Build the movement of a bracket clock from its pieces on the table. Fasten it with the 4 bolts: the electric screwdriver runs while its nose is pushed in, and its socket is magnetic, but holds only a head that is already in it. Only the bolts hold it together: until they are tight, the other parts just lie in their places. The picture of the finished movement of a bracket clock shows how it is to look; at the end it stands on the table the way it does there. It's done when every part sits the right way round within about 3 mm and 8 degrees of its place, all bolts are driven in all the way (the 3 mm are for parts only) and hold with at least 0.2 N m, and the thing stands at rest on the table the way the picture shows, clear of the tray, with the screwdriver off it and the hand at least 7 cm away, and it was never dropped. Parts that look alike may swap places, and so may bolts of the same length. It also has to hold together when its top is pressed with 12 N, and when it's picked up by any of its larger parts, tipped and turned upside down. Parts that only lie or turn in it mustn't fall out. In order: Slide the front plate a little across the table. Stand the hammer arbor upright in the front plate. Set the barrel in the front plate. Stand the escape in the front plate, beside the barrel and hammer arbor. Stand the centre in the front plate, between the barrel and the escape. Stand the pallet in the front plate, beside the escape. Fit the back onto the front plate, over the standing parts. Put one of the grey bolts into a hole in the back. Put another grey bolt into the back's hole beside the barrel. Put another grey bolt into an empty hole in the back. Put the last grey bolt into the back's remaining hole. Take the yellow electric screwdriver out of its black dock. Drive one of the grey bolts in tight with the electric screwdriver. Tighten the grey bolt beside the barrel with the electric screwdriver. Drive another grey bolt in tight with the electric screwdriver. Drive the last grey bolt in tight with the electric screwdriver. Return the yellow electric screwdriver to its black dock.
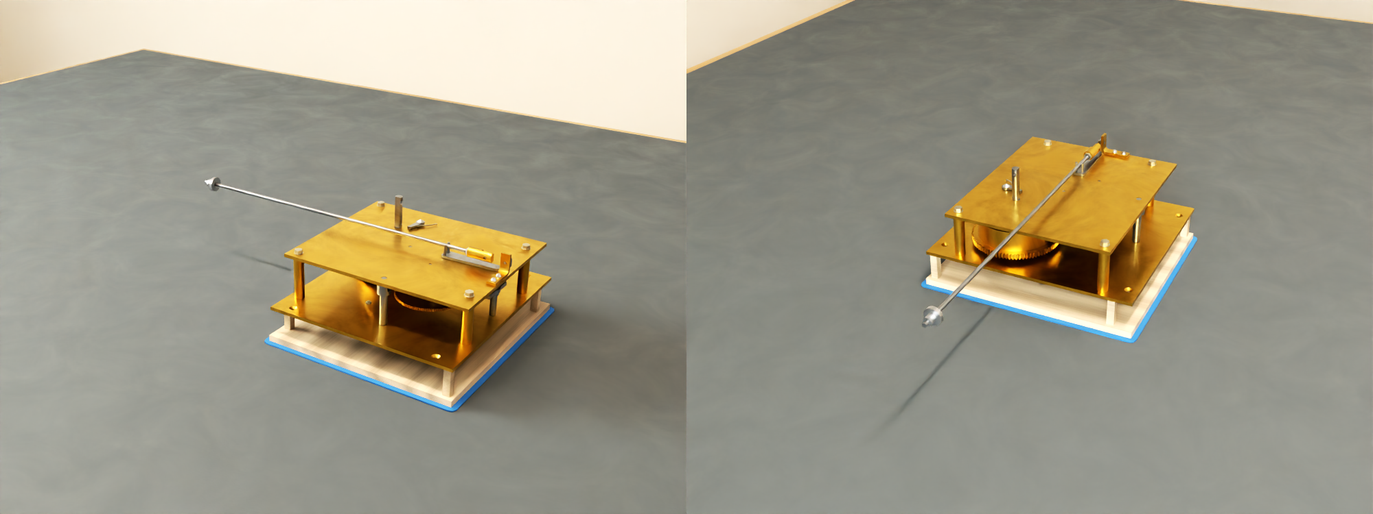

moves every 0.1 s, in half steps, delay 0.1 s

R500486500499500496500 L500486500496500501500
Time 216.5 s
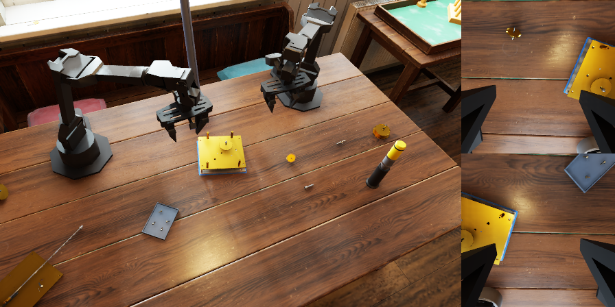C552 R484686413499600500409499458066 L555686447500600501409501459066

hold
hold
hold
hold
hold
hold
hold
hold
hold
hold
hold
hold
hold
hold
hold
hold
hold
hold
hold
hold
hold
hold
hold
hold
hold
hold
hold
hold
hold
hold
L499484502495500503500
L499482502
hold
hold
hold
hold
hold
hold
hold
hold
hold
hold
hold
hold
hold
hold
hold
hold
hold
hold
hold
R500484500
R498482499
hold
hold
R500482500
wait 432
L491494502497506503500
L470514502497520503500
L444538507497536503500
L415560515497550503500
L399572525497560503460
L395576532497564503460
